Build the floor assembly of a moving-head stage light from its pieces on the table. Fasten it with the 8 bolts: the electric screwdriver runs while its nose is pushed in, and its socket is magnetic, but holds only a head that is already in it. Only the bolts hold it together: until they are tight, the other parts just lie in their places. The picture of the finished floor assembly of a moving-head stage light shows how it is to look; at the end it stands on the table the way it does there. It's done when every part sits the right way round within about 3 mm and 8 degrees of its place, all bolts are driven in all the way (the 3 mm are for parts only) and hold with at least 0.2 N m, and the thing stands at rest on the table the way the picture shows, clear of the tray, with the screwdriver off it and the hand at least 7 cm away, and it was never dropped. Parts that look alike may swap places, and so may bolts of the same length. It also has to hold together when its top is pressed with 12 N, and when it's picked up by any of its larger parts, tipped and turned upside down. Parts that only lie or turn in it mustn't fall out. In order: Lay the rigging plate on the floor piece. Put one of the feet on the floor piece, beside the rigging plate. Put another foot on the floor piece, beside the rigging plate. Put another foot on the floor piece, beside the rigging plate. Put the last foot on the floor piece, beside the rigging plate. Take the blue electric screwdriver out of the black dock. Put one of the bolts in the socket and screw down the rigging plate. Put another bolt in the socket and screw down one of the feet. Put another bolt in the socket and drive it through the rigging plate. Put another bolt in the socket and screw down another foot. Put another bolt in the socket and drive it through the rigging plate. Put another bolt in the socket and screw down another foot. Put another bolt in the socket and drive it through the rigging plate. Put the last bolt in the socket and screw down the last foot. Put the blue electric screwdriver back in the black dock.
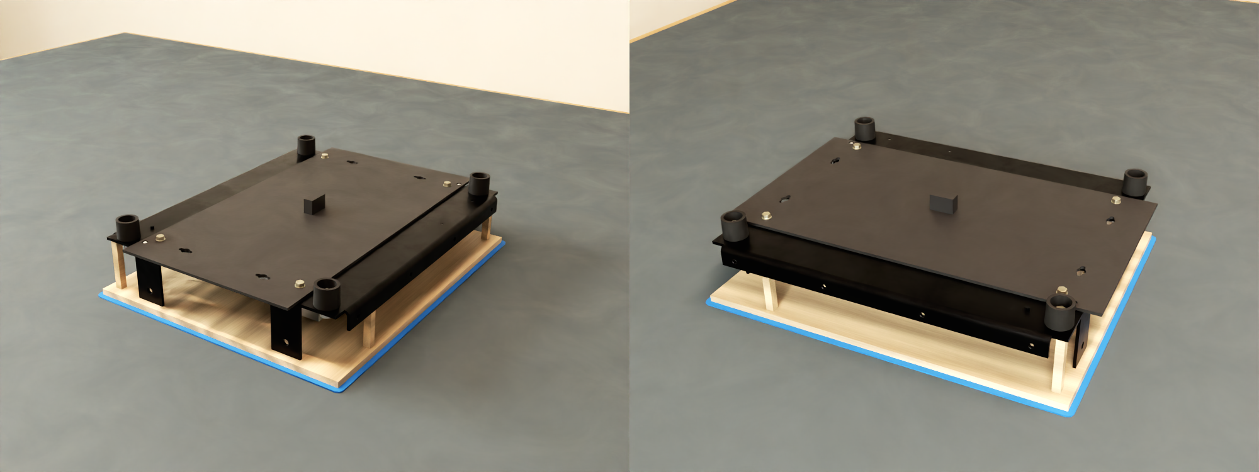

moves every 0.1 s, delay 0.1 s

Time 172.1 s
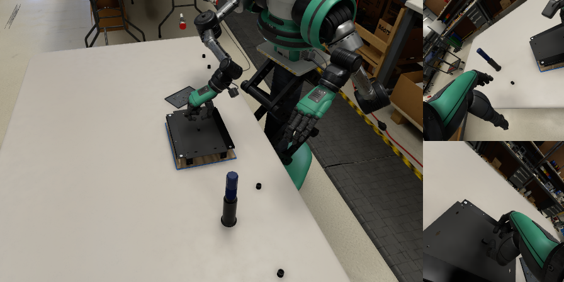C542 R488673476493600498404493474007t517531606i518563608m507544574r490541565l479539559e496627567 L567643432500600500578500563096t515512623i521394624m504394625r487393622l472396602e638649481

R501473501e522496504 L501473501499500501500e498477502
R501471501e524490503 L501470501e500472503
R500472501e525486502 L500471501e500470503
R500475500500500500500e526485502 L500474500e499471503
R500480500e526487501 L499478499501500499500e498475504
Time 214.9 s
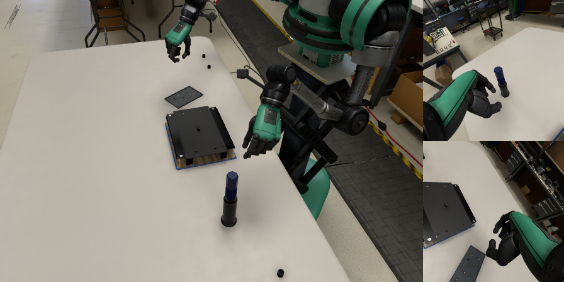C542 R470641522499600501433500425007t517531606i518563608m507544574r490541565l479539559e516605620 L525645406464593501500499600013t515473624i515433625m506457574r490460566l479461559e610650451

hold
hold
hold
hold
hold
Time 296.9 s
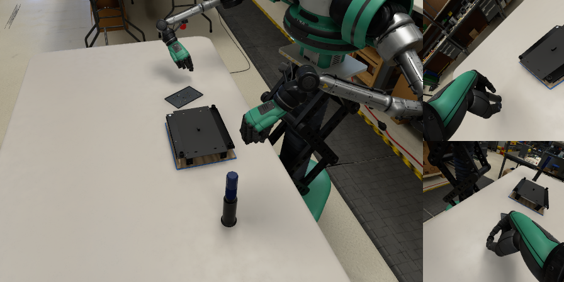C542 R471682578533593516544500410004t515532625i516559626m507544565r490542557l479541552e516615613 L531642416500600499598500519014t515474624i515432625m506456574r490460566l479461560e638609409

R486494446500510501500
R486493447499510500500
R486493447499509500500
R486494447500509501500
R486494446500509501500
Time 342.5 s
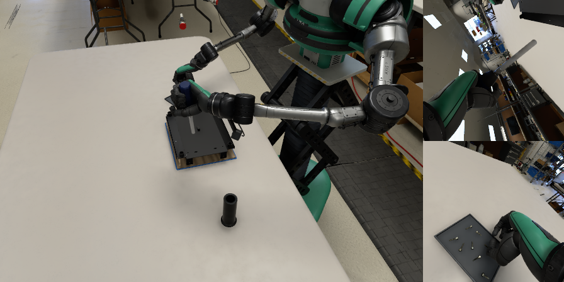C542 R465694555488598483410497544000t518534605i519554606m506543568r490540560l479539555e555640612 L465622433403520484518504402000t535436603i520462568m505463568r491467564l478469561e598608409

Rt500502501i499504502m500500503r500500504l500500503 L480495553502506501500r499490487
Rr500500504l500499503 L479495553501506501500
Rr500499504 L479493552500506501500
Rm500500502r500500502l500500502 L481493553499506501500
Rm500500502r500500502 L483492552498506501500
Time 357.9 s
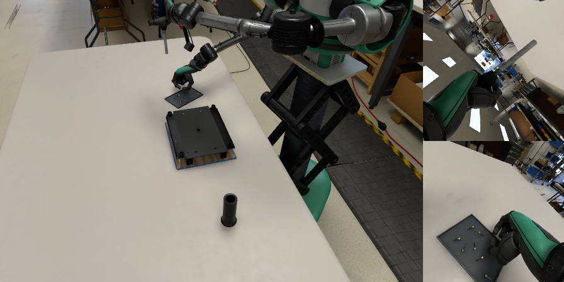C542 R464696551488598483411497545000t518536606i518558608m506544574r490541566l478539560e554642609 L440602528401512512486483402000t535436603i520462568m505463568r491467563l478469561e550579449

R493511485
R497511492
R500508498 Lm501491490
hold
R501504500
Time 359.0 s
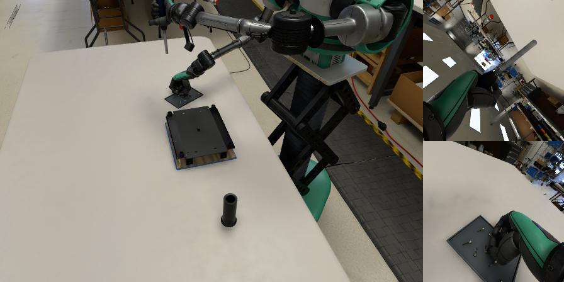C542 R462699548487598483411496545000t518536606i519557607m506544574r490541566l478539560e552644605 L440602528401512512486483402000t535436603i520462568m506463568r491467563l478469561e550579449

hold
Rt500503501i500496501
Rt500503500i501496500
Rt500503500 Lm499491490
Rt500501499i500498499r500500499
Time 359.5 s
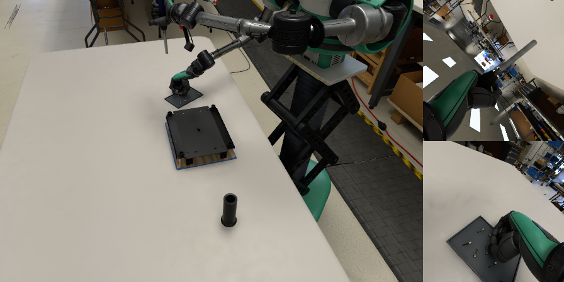C542 R462699548487598483411496545000t518541607i519554608m506544574r490541566l478539560e552644605 L440602528401512512486483402000t535436603i520462568m506463568r491467563l478469561e550579449

R502503500t500503498i500496498m500500498r500500498l500500498
R502502499t501505497i501494497m500500497r500500497l501500497
R502500500m500500497r500500497
R502498500m500500497r500500497l501501497
R502494500t500505497m500500497r500500497
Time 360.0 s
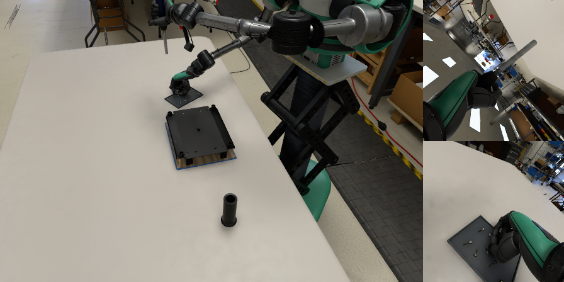C542 R462699548488598483411497545000t518541607i519553608m506544571r491541563l479539557e552644605 L440602528401512512486483402000t535436603i520462568m505463568r491467563l478469561e550579449

R501492500m500500497l500500498 Lm500491490
R500494500m500500497r499500497l500500498
Rm500500497l500500498
Rm500500497r500500497l500501498
Rm500500497r500501497l500501498
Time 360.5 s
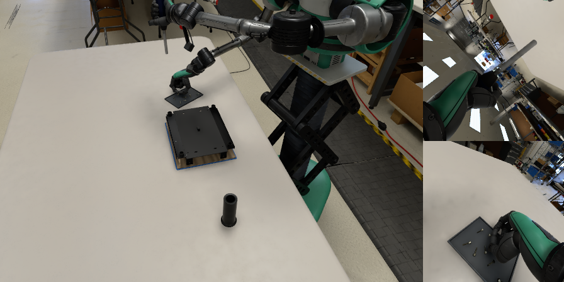C542 R462697548488598483411497545000t518541607i520553608m506544566r490540559l479540553e552644605 L440602528401512512486483402000t535436603i520462568m505463568r491467563l478469561e550579449

Rm500500497l500501498 Li500492492m501491489
Rm500501498
Rm500501498r500501499l500501499 Lr500490488
hold
Rr500501499
Rr500501499 Li501493491
Lr499490488
hold
Lm500491490
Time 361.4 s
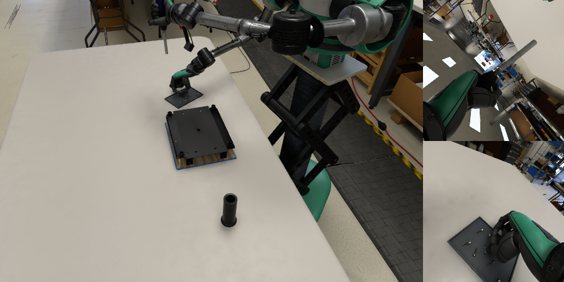C542 R462697548488598483411497545000t518541607i520553608m506545562r490543556l478542551e552644605 L440602528402512512486483402000t535436603i520462568m505463568r491467564l478469561e550579449

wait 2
Li501493491
Lm499491489
hold
R501498500 L501499500501501500500
R501495500e497499503 L502499500502501502500
R501493498t501505497 L503499500503501503500r499490488
R502492494498498499500 L503498500503501503500
R504492491496496499500 L502498499502501502500
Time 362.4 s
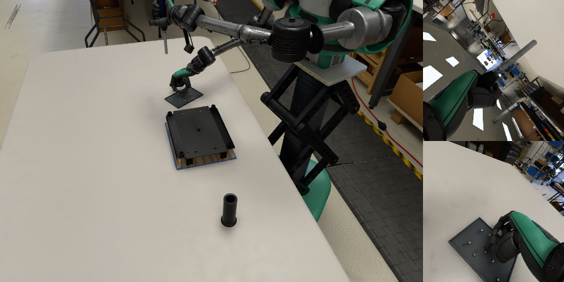C542 R463694547489598482410498544000t518541607i520553608m506545562r490543556l478542551e552644606 L441602528401508514485486402000t535436603i520462568m505463568r491467563l478469561e551585447

R505492489495495499500
R506491486494495498500 Lm500491490
R507491485493494498500
R507491484491492497500
R508491483490492497500
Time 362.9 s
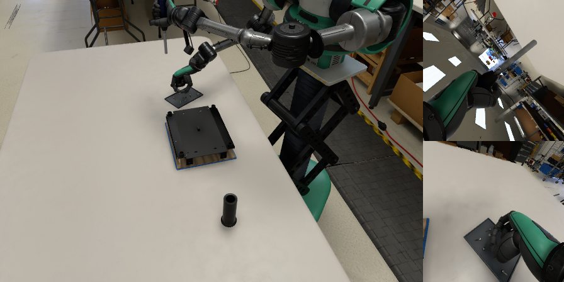C542 R467690539496595468406507532000t518541607i520553608m506545562r490543556l478542551e552643608 L441602528401507515485487402000t535436603i520462568m505463568r491467563l478469561e551586446

R508490481489491496500
R509490480487491496500e497494508 Lm501491489
R508490480486491496500
R507491481486491495500
R506490482485491495500 Ll499493487
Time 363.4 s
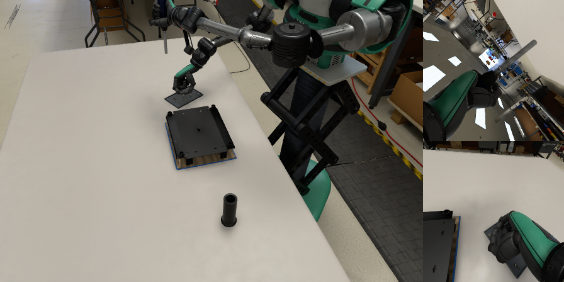C542 R471685528510585448403520514000t518541607i520553608m506545562r490543556l478542551e551640611 L441602528401507515485487402000t535436603i520462568m506463568r491467563l478469561e551586446

R505489482485492495500 Lr498490488
R505488483484494494500
R503487483484495494500 Lm500491490
R503486484484496495500 Lr499490488l500492487
R503485485483497496500
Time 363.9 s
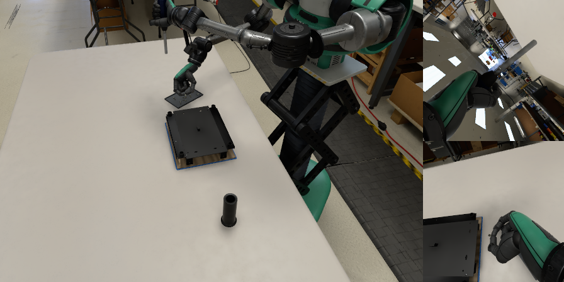C542 R474677518523566428405530497000t518541607i520553608m506545562r490543556l478542551e548639612 L441602528401507515485487402000t535436603i520462568m506463568r490467563l478469561e551586446

R503483487483498496500
R502482487483500496500
R501482488483502497500 L501499500
R500482489482503498500
R499481490483504500500 Lm499491490
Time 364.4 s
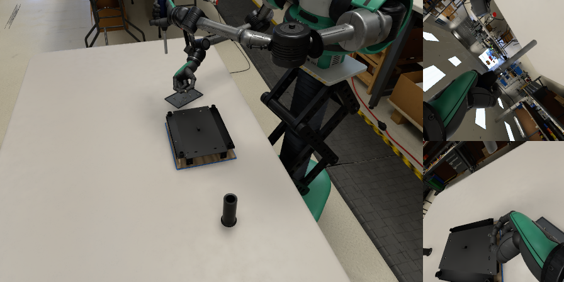C542 R474667511525539411406533488000t518541607i520553608m506545562r490543556l478542551e551640611 L441602528401507515485487402000t535436603i520462568m506463568r490467563l478469561e551586446

R498481492483506501500
R497480493484507502500
R496481494484507502500
R494481496485508503500
R493481499485509504500 Lr500490488
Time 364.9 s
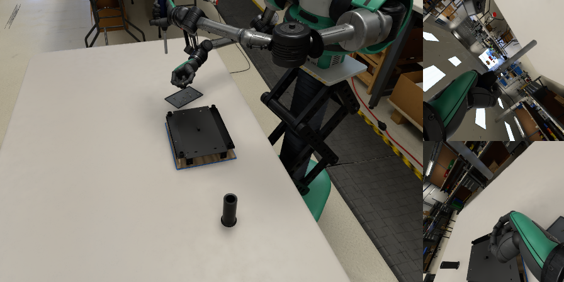C542 R472656507512513402404526492000t518541607i520553608m506545562r490543556l478542551e558644607 L441602528401507515485487402000t535436603i520462568m505463568r490467563l478469561e551586446

R491481503485509506500
R488483508486509506500 Lm500491490
R487487513487509506500
R487490516487509507500 Lr499490488
R488493517488508507500e519513464
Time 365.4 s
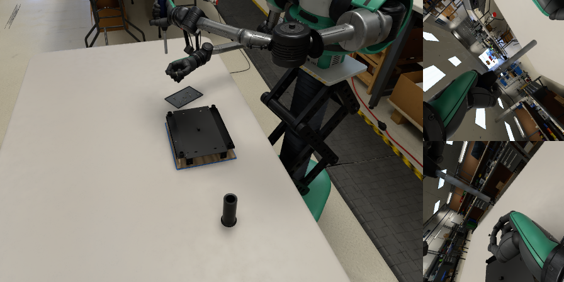C542 R465648513496489401401515502000t518541606i520553608m506545562r490543556l478542551e566649597 L441602528401507515485487402000t535436603i520462568m505463568r491467563l478469561e551586446

R488494518489508507500e513510468
R488495517490507507500e506506475 Lm501491490
R489496516491506507500e502505480 Ll500492487
R489494514492505506500e498503486
R491494513494504505500e497502492
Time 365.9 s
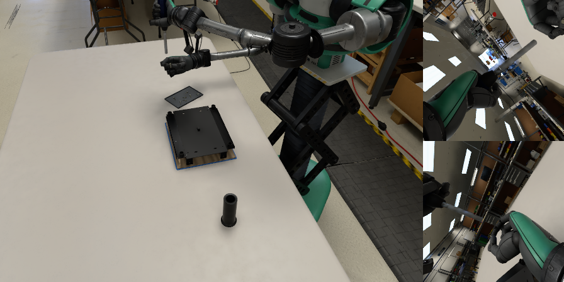C542 R459645521488474404401505511000t518541606i520553608m506545562r490543556l478542551e569652586 L441602528401507515485487402000t535436603i520462568m506463568r491467563l478469561e551586446

R492492510495504504500
R494492507496503503500
R497491504
R499493502 Lm500491489
R500495501
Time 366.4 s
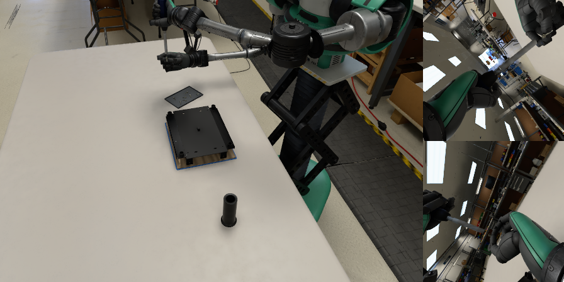C542 R456641524486468406401502514000t518541606i520553608m506545562r490543556l478542551e568653583 L441602528401507515485487402000t535436603i520462568m506463568r491467563l478469561e551586446

hold
R501499499
R501499499 Lm499491490
hold
hold
hold
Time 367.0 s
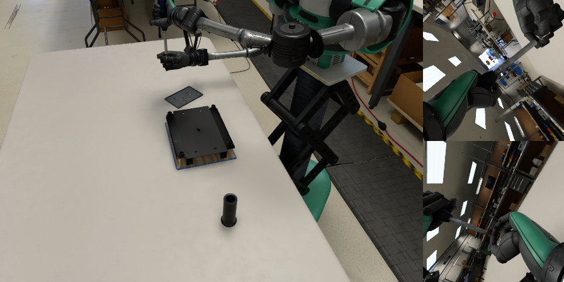C542 R456641524486468406401502514000t518541606i520553608m506545562r490543556l478542551e568653584 L441602528401507515485487402000t535436603i520462568m505463568r490467563l478469561e551586446

hold
hold
hold
hold
hold
Lm500491490r498490488
hold
hold
Lr499490488
hold
Lm501491489
hold
hold
hold
hold
hold
Lm500491490
hold
Lr500490488
hold
hold
hold
hold
Lr499490488
Lm499491490
hold
hold
hold
hold
hold
Lm500491490
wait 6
Lm501491490
Li502493491
hold
hold
Li501493491r498490488
hold
Lm500491490
Lr499490488l499493487
hold
Li500493491m499491490
hold
Ll500492487
hold
hold
hold
hold
hold
R500499501
Lm500491489
R500499502
R500499502 Li501493491
hold
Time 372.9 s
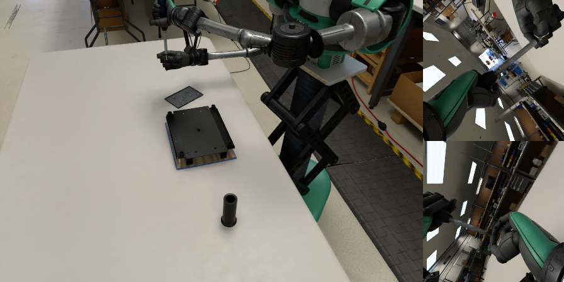C542 R456640525486468406401502514000t518541606i520553608m506545562r490543556l478542551e568653584 L441602528401507515485487402000t535436603i520462568m505463568r490467563l478469561e551586446

R500499501 Lm501491490r500490488
hold
hold
hold
Lr499490488
Lm500491490
hold
Ll500492487
hold
hold
Lm499491490
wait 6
Lm500491490
Lr498490488
hold
hold
Lr499490488
hold
hold
hold
hold
Lm501491490
hold
hold
hold
Lm500491490
hold
Lr500490488
hold
hold
hold
Lr499490488
hold
Lm499491490
hold
hold
hold
hold
hold
Lm500491490
hold
hold
hold
Rt501505497
hold
hold
hold
hold
Lr498490488
Lm501491490
hold
Lr499490488
hold
Lm500491490
hold
R501499500 Ll499492488
R501497500
R501496500
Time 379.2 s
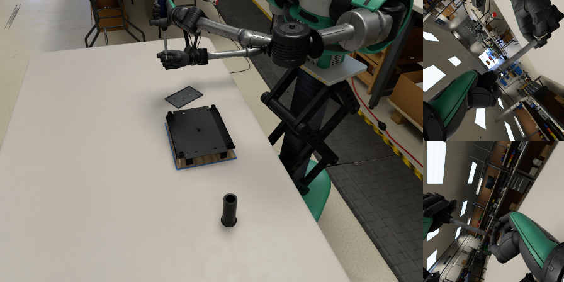C542 R456640525486468406401502514000t518541606i520553608m506545562r490543556l478542551e568653584 L441602528401507515485487402000t535436603i520462568m506463568r490467563l478469561e551586446

hold
R500498500
hold
Lm499491490l500492487
Lr500490488
hold
hold
hold
Lr499490488
Li501493492m500491490
hold
hold
hold
hold
hold
hold
Ll500492487
hold
hold
Li500493491m501491490
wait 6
R501499500 Lm500491490
R501498500 Li501493491r498490488
R501497500500499500500
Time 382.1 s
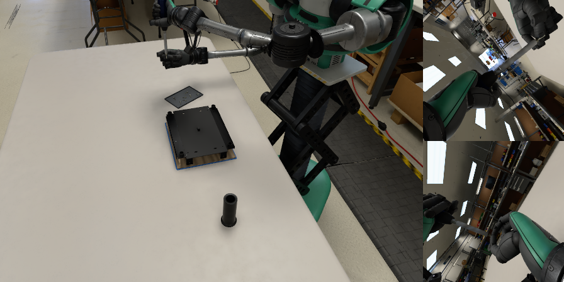C542 R456639525486468406401502514000t518541606i520553608m506545562r490543556l478542551e568652585 L441602528401507515485487402000t535436603i520462568m506463568r491467563l478469561e551586446

R501497500500496500500e494499510 Lm499491489
R500498500500493500500 Lr499490488
R500499500500491500500
R500499500500491500500
R500499500500491500500 Ll499490486
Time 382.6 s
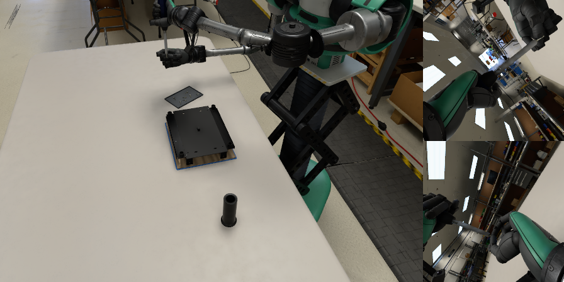C542 R456638525496468405400502504000t518541606i520553608m506545562r490543556l478542551e563652590 L441602528401507515484487402000t535436603i520462568m505463568r490467563l478469561e551586446

R500499500500490501500
R500499500500489501500 Lm500491490
R500499500500489500500
R499499500500489500500i500495496
R499499500500488500500
